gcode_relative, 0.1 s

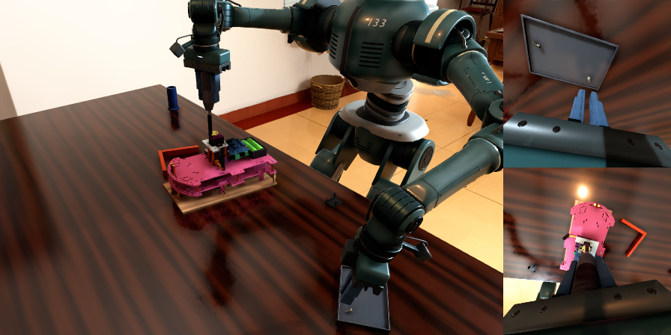R 520 -128 275, 0 0 -100, 34 -94 0, 31. L 567 403 53, 17 -19 -97, 75 66 0, 10. Base. Camera 1024 696 634, -53 -68 -51, -79 62 0

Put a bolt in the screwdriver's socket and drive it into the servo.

T1 G91 G1 X0.0 Y0.0 Z-1.0 A0.0 B0.0 C0.0 S0.2
